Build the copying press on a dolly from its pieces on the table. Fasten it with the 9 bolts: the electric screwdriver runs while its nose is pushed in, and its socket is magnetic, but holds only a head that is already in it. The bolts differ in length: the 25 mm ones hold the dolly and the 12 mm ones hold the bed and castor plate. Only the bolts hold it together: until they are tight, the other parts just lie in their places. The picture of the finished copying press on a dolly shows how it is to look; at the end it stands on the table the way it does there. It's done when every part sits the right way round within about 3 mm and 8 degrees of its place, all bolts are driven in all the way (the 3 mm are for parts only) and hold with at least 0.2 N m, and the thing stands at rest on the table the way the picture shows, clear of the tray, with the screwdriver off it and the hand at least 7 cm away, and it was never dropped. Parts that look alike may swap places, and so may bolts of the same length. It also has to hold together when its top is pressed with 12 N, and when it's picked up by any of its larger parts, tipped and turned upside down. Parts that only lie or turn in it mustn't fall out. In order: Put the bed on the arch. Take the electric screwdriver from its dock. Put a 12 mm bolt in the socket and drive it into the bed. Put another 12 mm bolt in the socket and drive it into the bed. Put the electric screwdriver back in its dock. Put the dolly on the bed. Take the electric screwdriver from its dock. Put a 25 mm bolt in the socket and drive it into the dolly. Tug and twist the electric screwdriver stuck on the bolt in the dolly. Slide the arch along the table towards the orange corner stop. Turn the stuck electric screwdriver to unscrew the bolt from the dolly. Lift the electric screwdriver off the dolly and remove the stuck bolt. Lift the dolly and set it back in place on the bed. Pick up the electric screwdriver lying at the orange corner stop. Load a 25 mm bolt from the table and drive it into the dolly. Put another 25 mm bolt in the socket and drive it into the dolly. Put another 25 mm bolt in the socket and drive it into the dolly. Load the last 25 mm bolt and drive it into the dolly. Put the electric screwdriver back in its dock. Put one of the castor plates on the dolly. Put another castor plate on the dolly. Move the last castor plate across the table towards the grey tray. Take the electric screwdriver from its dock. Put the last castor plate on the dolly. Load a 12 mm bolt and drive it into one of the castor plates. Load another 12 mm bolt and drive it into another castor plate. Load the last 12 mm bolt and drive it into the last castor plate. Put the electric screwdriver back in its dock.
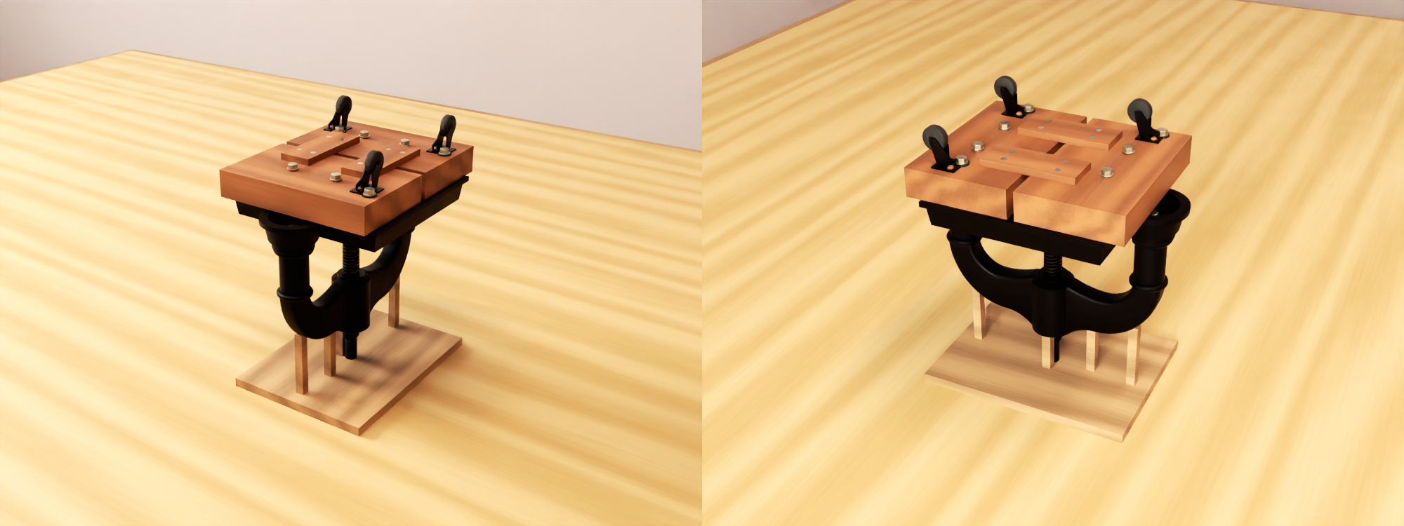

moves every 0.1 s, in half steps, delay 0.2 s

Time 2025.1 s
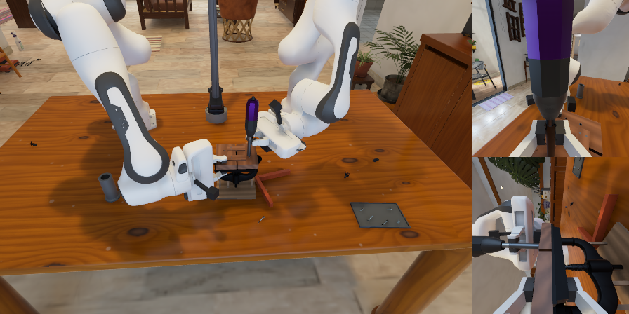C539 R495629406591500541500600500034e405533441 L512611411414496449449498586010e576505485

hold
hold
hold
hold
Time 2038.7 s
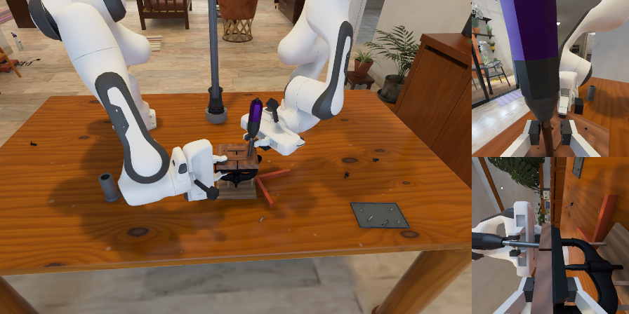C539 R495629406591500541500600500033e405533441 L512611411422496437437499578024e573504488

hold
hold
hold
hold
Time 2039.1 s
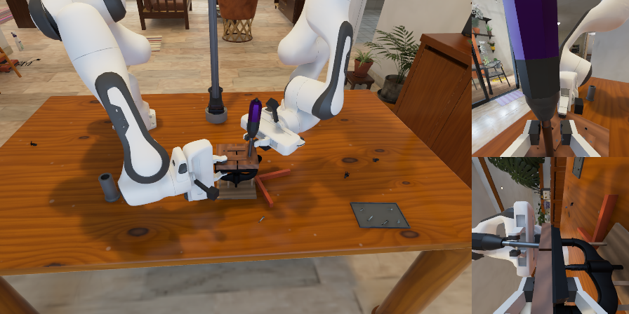C539 R495629406591500541500600500033e405533441 L512611411422496437437499578023e573504488

hold
hold
hold
hold
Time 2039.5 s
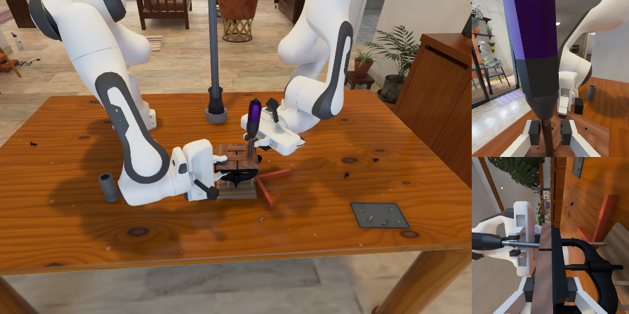C539 R495629406591500541500600500033e405533441 L512611411422496437437499578023e573504488

hold
hold
hold
hold
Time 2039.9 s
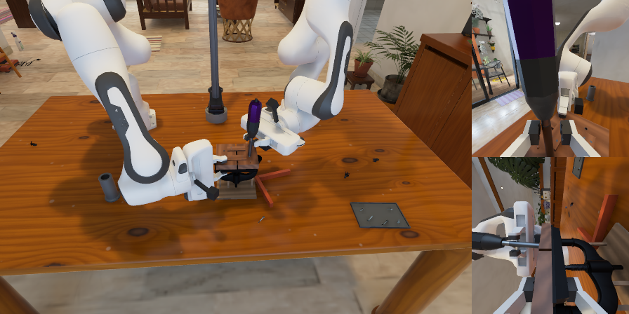C539 R495629406591500541500600500033e405533441 L512611411422496437437499578023e573504488

hold
L500500500500500500516
hold
hold
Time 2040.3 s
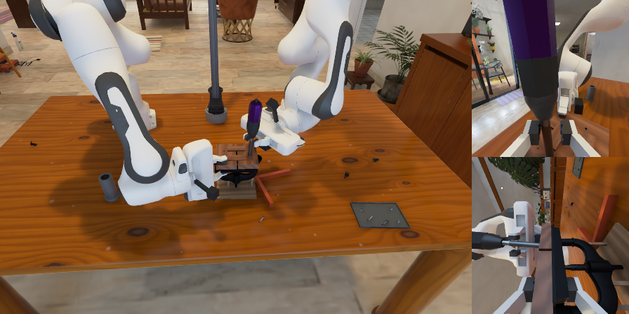C539 R495629406591500541500600500033e405533441 L512611411422496437437499578024e573504488

hold
hold
L499500501500510500500
L497498500500524500500
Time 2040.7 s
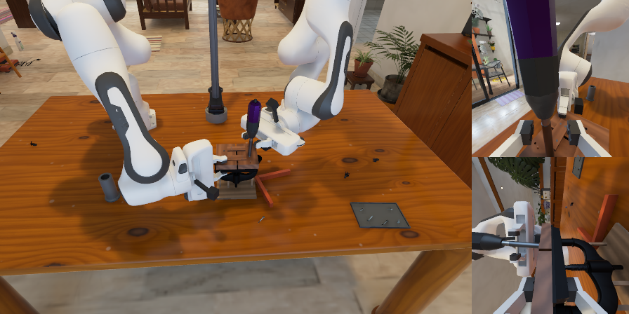C539 R495629406591500541500600500033e405533441 L512611411422496437437499578039e573504488

L499498499501540499500
L499500499500552497500
L499502499500560497500
L499502499500562497500
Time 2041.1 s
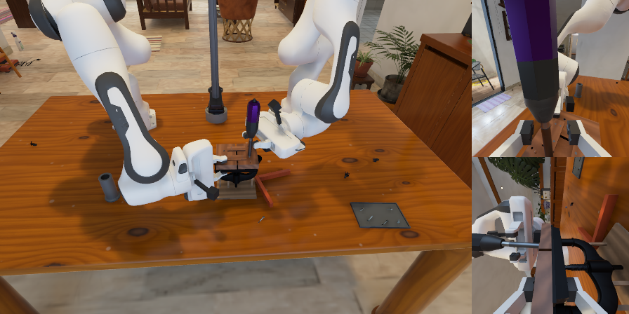C539 R495629406591500541500600500033e405533441 L511611411411497455455499590039e576505485

L501500499499562499500
L500500500499562499500
L500502500499562499500
L500500503500562500500
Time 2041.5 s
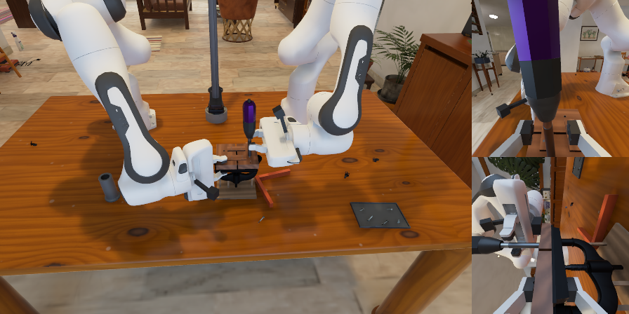C539 R495629406591500541500600500033e405533441 L511611411400498499499500600039e583511476

L501500504500562500500
L501500504500562500500
L501500504501562501500
L503502503501560501488
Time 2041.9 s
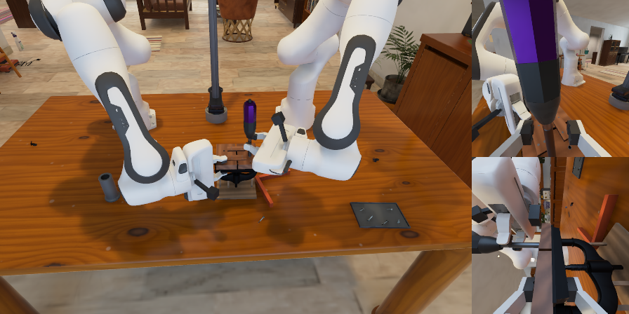C539 R495629406591500541500600500033e405533441 L511611411410499544544500590039e587521464

L503502503500560503500
L503502503501562504500
L503502503501552504500
L501500501500540503500
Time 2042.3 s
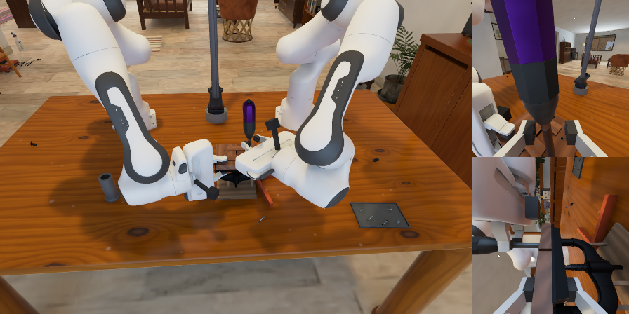C539 R495629406591500541500600500033e405533441 L512611412438498579579500562028e585534452

L500498500501522501500
L499500501501510501472
L500500500
hold
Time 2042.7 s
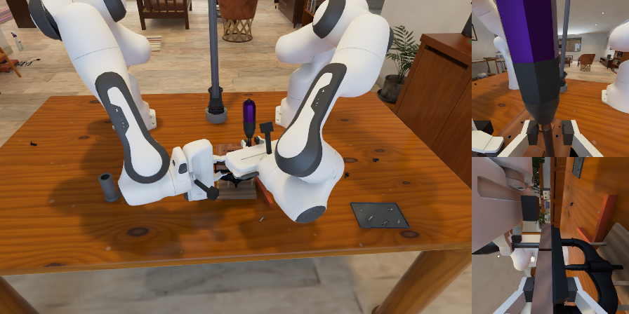C539 R495629406591500541500600500033e405533441 L512611412459497591591501541021e579545446

hold
hold
L499500499497492503500
L499500499497484503500
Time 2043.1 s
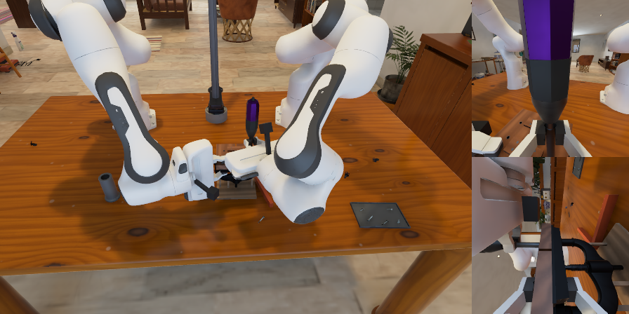C539 R495629406591500541500600500034e405533441 L512611412460496591592499540010e579546445

L499500499497472503500
L499500499496464504500
L499500499497456503500
L500500497497456503500
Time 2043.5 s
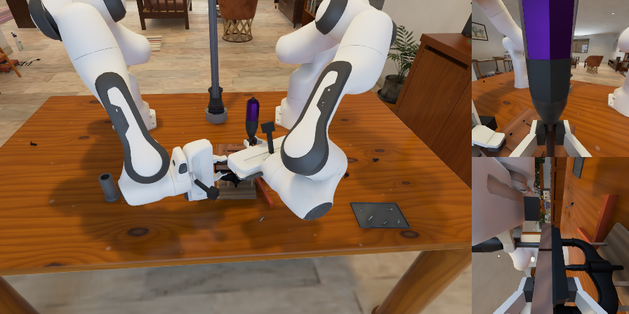C539 R495629406591500541500600500034e405533441 L512611412445496584584499555011e583540449

L500498497497458503500
L501498499496464501500
L500498497496462501500e517462534
L501498496497458503500
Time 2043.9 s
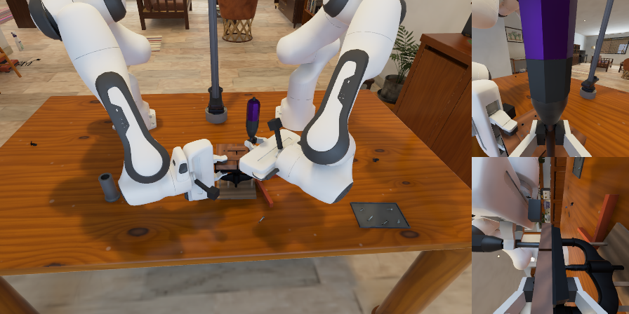C539 R495629406591500541500600500034e405533441 L511611412424496565566499576010e586532454

L503498497496464501500
L500500497496462501500
L503500497496460501500
L501500499497460500500
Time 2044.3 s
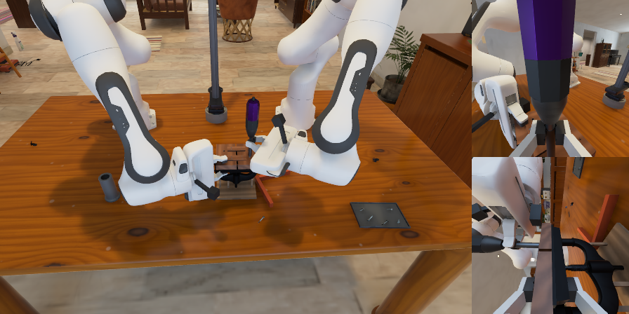C539 R495629406591500541500600500034e405533441 L511611411408496540540499592010e588524462

L503500497496460501500
L501500499494460500500
L501500499494460500500
L501500499497460500500
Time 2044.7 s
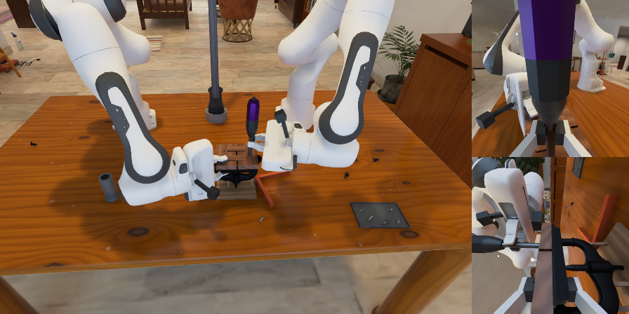C539 R495629406591501541500600500033e405533441 L511611411401496512512499599010e587516470

L501500499497462500500
L501500499496462499500
L500500497496462499500
L499500499497462500500
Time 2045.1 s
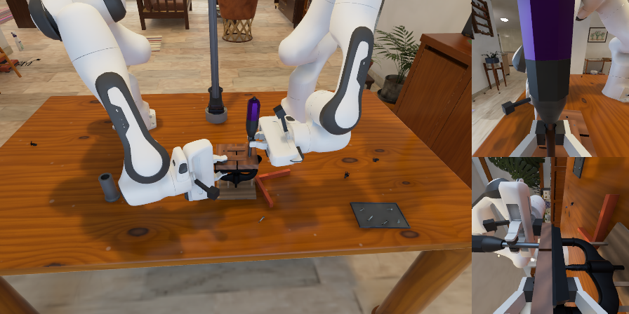C539 R495629406591500541500600500034e405533441 L511611411402496478479499598010e583509478

L500500497496458501500
L500500500496462499500
L500500500496468499500
L501500499496474499500
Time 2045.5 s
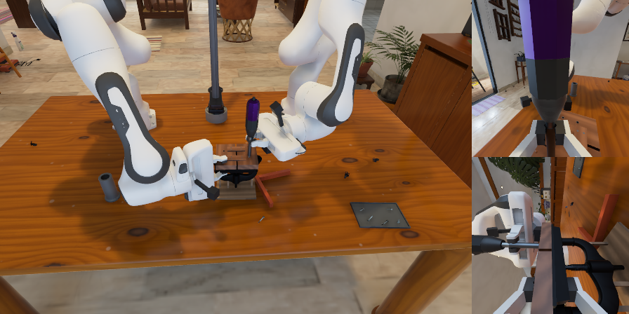C539 R495629406591500541500600500034e405533441 L511611410413497452452499588010e577506484

L501500499496486499500
hold
hold
hold
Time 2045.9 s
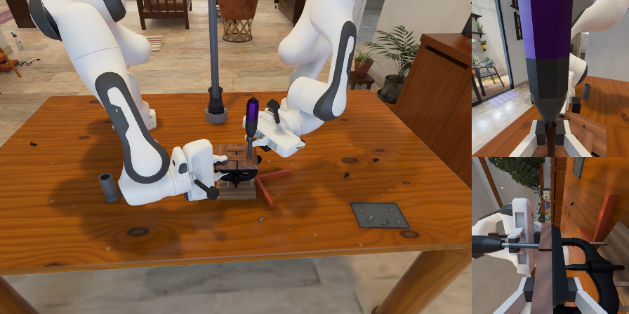C539 R495629406591500541500600500034e405533441 L511611410419497442442499581010e575504487

hold
hold
hold
L500500497496498499500
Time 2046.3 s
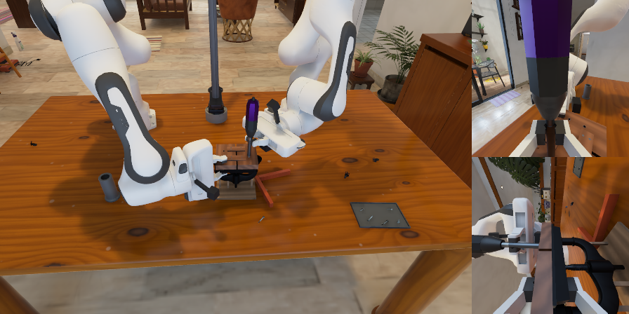C539 R495629406591500541500600500034e405533441 L512611410419497441441499581010e575504486

hold
hold
hold
L500498500
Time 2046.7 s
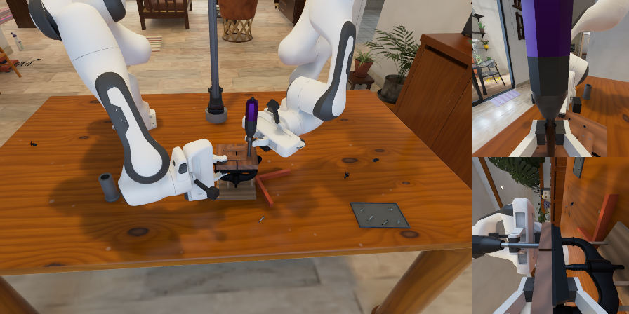C539 R495629406591500541500600500034e405533441 L511611410420497440440499580010e575505486

hold
hold
hold
hold
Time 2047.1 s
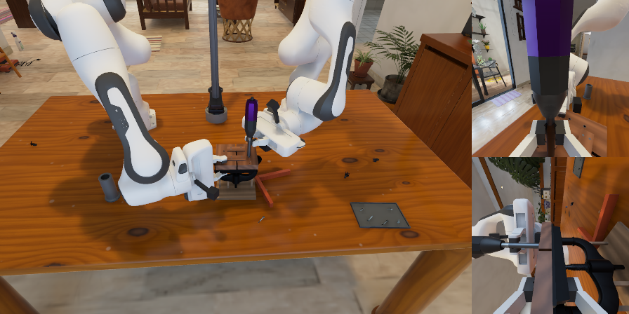C539 R495629406591500541500600500034e405533441 L512611410419497441441499581010e575504487

hold
hold
hold
hold
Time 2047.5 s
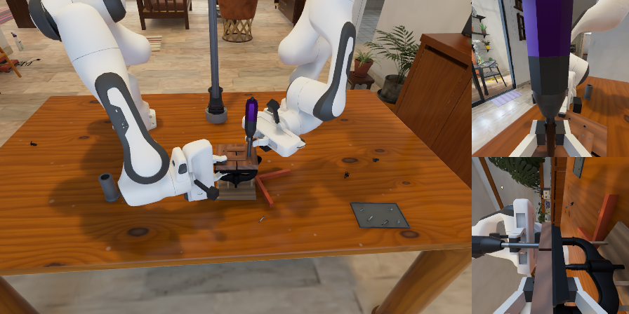C539 R495629406592500540500600500034e404533441 L512611410418498443443499582010e575504487

hold
hold
hold
hold
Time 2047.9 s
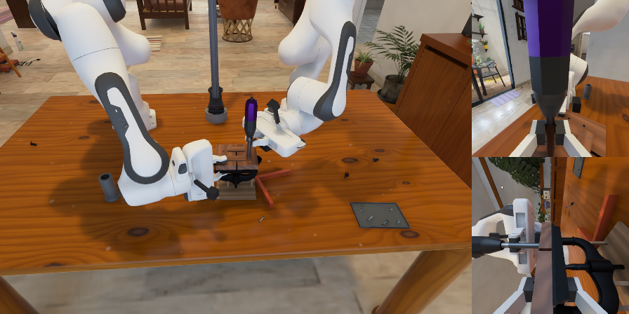C539 R495629406591500541500600500034e405533441 L512611410420497440440500580011e575504487

hold
hold
hold
hold
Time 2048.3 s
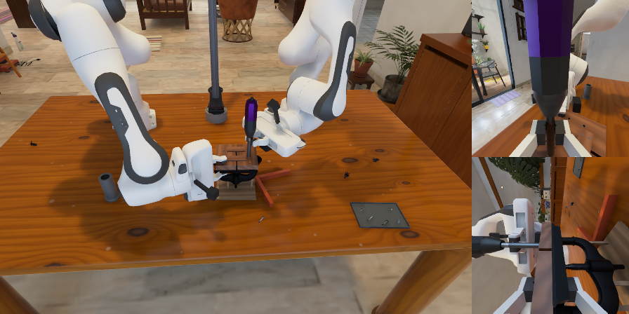C539 R495629406591500541500600500034e404533441 L512611410419497441441499581010e575504487

hold
hold
hold
hold
